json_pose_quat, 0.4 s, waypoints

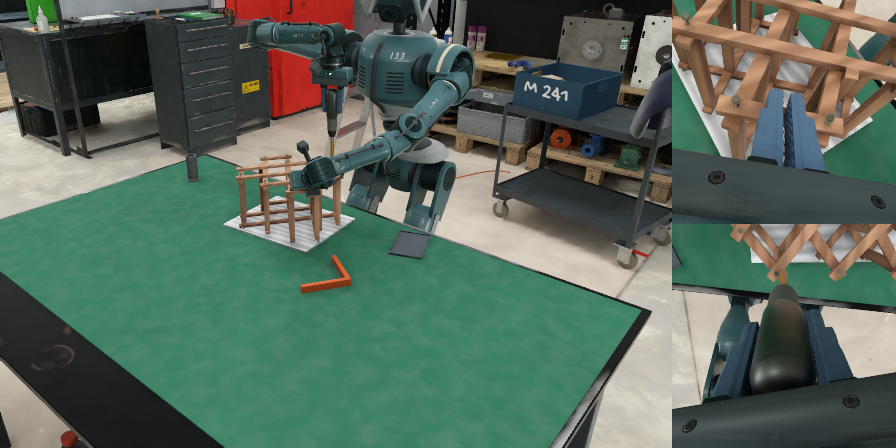R 346 -7 354, 0 0 -100, 33 -94 0, 34. L 538 53 186, -47 -72 -52, -84 55 -1, 4. Base. Camera 1646 1099 821, -69 -58 -44, -64 76 1
{"right": {"position": [0.346, -0.007, 0.354], "rotation": [0.001, -0.986, -0.168, 0.002], "gripper": 0.034}, "left": {"position": [0.538, 0.053, 0.186], "rotation": [0.431, 0.411, -0.768, 0.237], "gripper": 0.004}, "base": [0.000, 0.000, 0.000]}

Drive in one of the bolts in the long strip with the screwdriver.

{"right": {"position": [0.347, -0.007, 0.354], "rotation": [-0.002, -0.986, -0.168, -0.001], "gripper": 0.000}, "left": {"position": [0.538, 0.054, 0.181], "rotation": [0.429, 0.412, -0.771, 0.228], "gripper": 0.007}}
